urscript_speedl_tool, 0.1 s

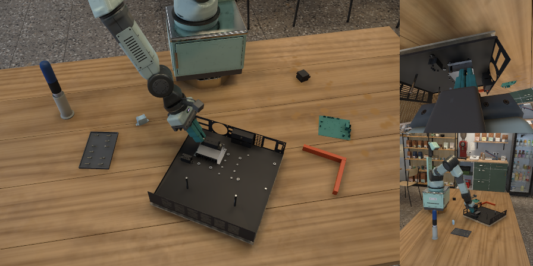R -20 827 682, 46 87 -18, 39 -1 92, 6. Camera 892, -2 76 64, 100 2 0

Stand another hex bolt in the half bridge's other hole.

speedl(in_tool([0.005, -0.001, 0.010, 0.00, 0.00, 0.00]), a=5)
rq_move(245)
